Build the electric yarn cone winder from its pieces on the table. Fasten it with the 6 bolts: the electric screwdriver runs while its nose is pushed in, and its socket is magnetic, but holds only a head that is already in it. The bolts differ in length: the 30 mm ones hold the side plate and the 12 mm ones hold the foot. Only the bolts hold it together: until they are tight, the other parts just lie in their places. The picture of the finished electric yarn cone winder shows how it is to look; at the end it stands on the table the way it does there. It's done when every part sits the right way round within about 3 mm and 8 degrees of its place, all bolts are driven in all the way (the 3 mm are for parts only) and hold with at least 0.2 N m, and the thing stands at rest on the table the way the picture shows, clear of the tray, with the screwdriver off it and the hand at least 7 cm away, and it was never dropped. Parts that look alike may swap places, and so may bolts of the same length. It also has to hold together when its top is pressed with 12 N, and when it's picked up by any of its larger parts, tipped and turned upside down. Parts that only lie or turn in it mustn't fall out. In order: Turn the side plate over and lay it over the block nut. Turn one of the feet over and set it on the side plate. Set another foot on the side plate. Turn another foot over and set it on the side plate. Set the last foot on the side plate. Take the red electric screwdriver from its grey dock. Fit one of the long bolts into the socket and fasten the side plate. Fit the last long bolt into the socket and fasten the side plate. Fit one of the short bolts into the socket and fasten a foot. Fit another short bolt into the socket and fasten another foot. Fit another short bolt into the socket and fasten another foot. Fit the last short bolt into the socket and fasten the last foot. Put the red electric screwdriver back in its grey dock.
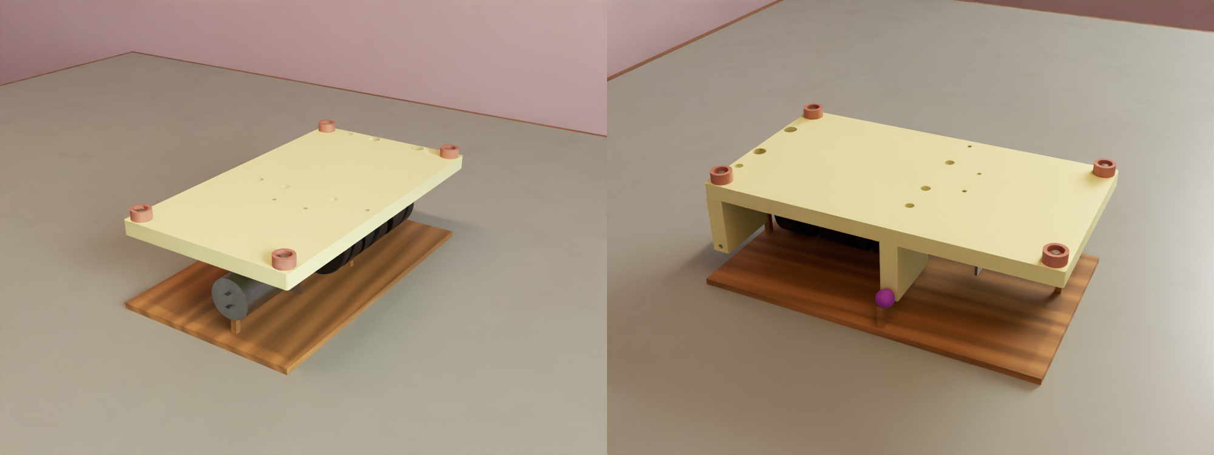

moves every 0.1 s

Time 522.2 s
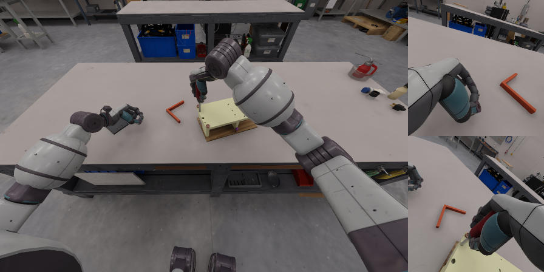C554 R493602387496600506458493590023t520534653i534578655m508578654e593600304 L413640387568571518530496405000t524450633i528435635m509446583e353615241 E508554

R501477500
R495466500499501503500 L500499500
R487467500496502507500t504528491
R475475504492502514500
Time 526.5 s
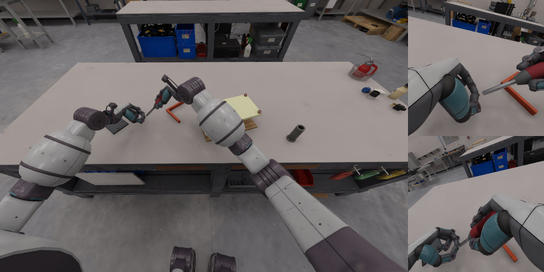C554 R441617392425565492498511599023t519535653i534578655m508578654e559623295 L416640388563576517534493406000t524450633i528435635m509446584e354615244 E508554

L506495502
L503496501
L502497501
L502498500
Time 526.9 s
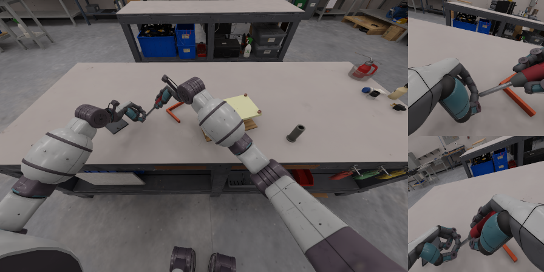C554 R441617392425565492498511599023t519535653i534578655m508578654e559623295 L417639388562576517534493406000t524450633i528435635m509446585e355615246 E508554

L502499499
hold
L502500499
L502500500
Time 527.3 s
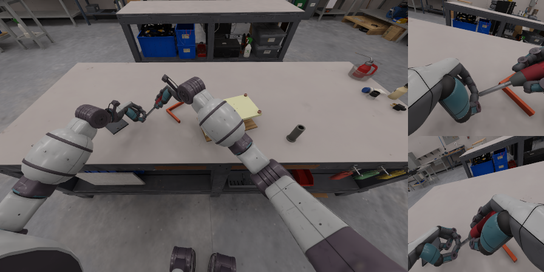C554 R441617392425565492498511599023t519535653i534578655m508578654e559623295 L418639388562576517534493406000t524450633i528435635m509446585e355616246 E508554

Rt505527491 L502500502
Rt505527492 L500499503
L499498502
L499498500t502497499
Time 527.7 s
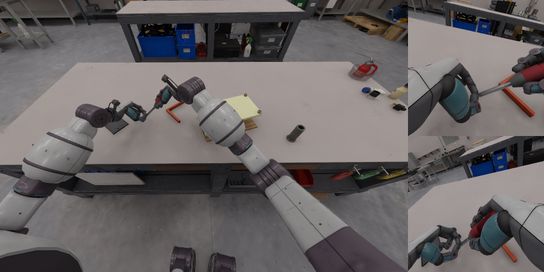C554 R441617392425566492499510599023t519535653i534578655m508579654e559623295 L418638389562576517534493406000t524450633i528435635m509446585e355616247 E508554

L499497499
hold
L501498498
L502500498
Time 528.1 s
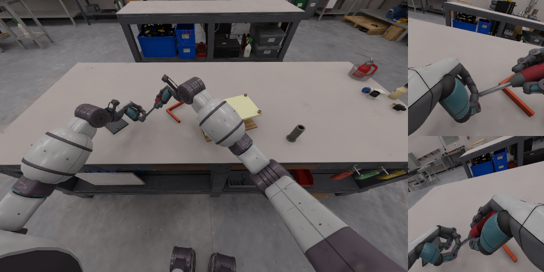C554 R441617392425565492498511599023t519535653i534578655m508578654e559623295 L418638388562576517534493406000t524450633i528435635m509446585e355615247 E508554

R500500500500500500500 L503500498i500503498
L503500500t502498499
L503500501
L502500502
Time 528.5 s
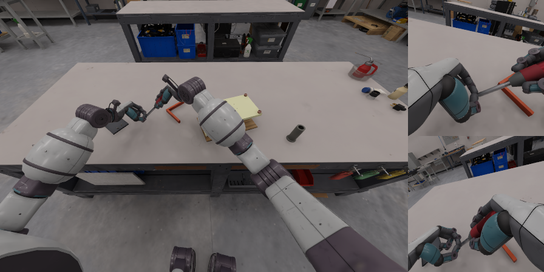C554 R441617392425565492498511599023t519535653i534578655m508579654e560623295 L419638388562576517534493406000t524450633i528435635m509446585e355616247 E508554

L500499502
L499498502
L498497500e497495501
L499497498
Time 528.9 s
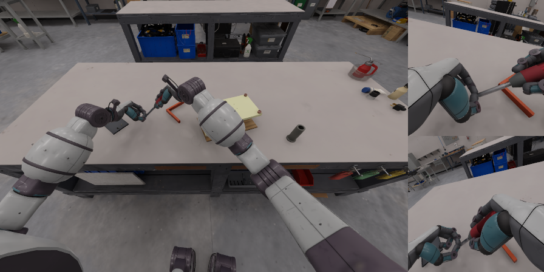C554 R441617392425565492499510599023t520535653i534578655m508579654e559623295 L418638389562576517534493406000t524450633i528435635m509446585e355616247 E508554

L500497496
L502499497
L504499499
L504498501
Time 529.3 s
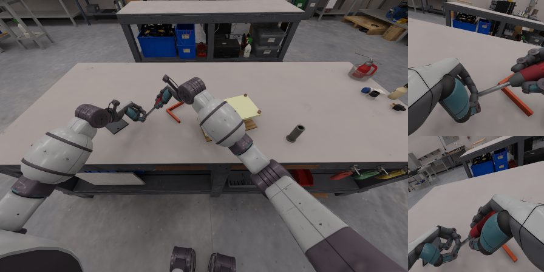C554 R441617392424565492498511599023t519535653i534578655m508578654e560623295 L418638388562576517534493406000t523450633i528435635m509446585e355615246 E508554

L504497501
L504497501
L504497501
L503497501
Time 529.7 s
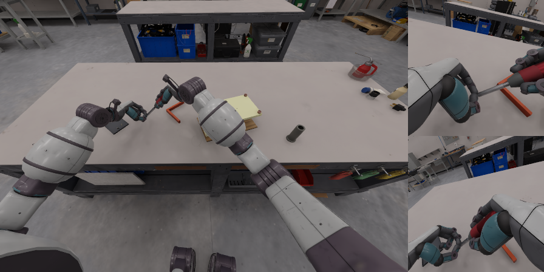C554 R441617392425565492498511599023t519535653i534578655m508578654e560623295 L419637389562576517534493406000t523450633i528435635m509446585e355615247 E508554

L503497501
hold
hold
hold
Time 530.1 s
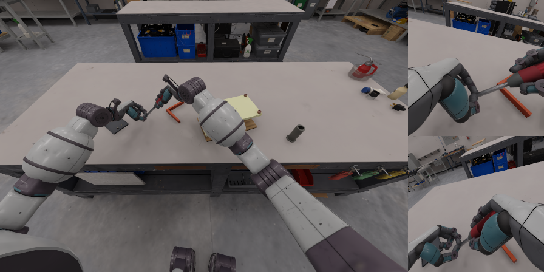C554 R441617392425565492498510599023t519535653i534578655m508578654e560623295 L419637389563576517534493406000t522450633i528435635m509446585e355615248 E508554

hold
hold
hold
Lt501497498i501504498
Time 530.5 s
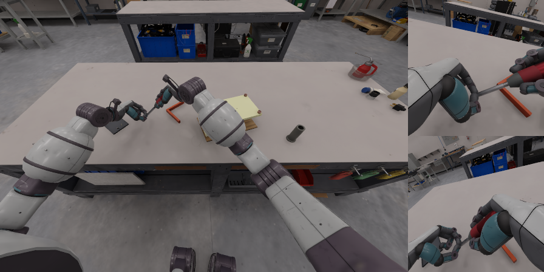C554 R441617392424565492499510599023t519535653i534578655m508578654e560623295 L419637389563576517534493406000t524450633i528434635m509446585e355615248 E508554

hold
Lt501497499
hold
hold
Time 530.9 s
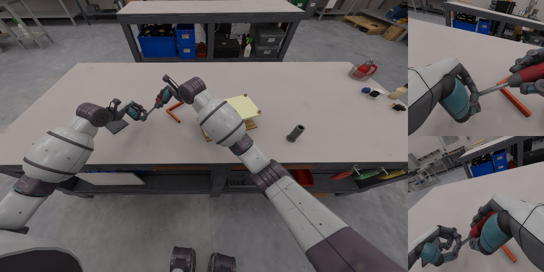C554 R441617392425565492499510599023t519535653i534578655m508578654e560623295 L419637389562576517534493406000t524450633i528434636m509446585e355615248 E508554

hold
hold
hold
hold
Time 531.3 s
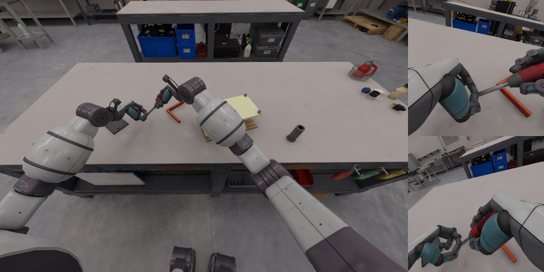C554 R441617392425565492499510599023t519535653i534578655m508579654e560623295 L419637389562576517534493406000t524449633i528434636m509446585e355615248 E508554

hold
hold
Rt505527491
Ri497485495
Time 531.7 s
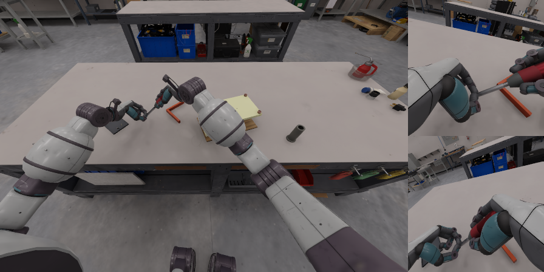C554 R441617392425565492499510599023t519535653i534578655m508579654e560623295 L419637389562576517534493406000t524449633i528434636m509446585e355615248 E508554

hold
Rt505527492
hold
hold
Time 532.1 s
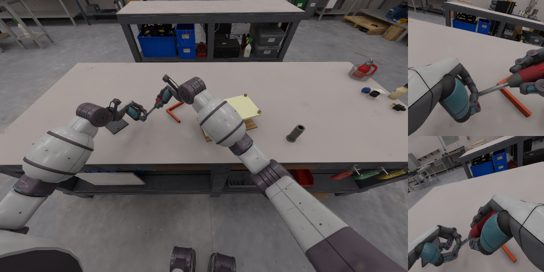C554 R441617392425565492499510599023t519535653i533578655m508578654e560623295 L419637389562576517534493406000t524449633i528434636m509446585e355615248 E508554

hold
hold
hold
hold
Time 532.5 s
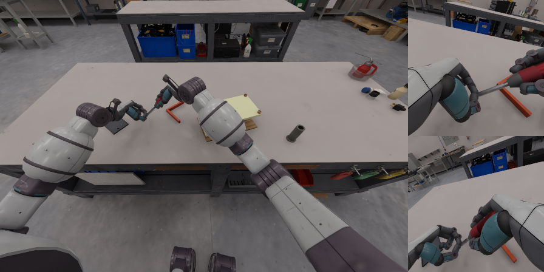C554 R441617392425565492499510599023t519535653i533578655m508578654e560623295 L419637389562576517534493406000t524449633i528434636m509446585e355615248 E508554

hold
hold
hold
hold
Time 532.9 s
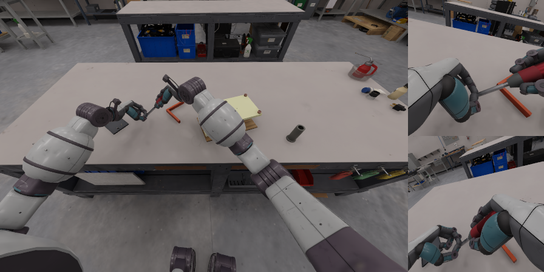C554 R441617392425565492499510599023t519535653i533578655m508578654e560623295 L419637389562576517534493406000t524449633i528434636m509446585e355615248 E508554

hold
hold
hold
hold
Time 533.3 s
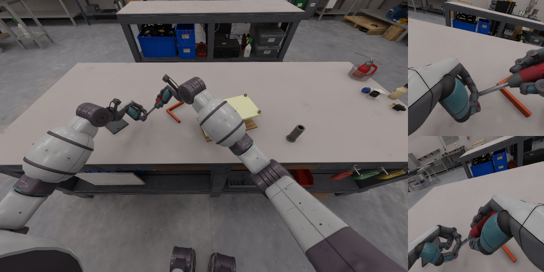C554 R441617392425565492498510599023t519535653i533578655m508578654e560623295 L419637389562576517534493406000t524449633i528434636m509446585e355615248 E508554

Lt500499499i500503498
L502499500t500499500i500501500
Lt500501500i500499500
Ri498485495
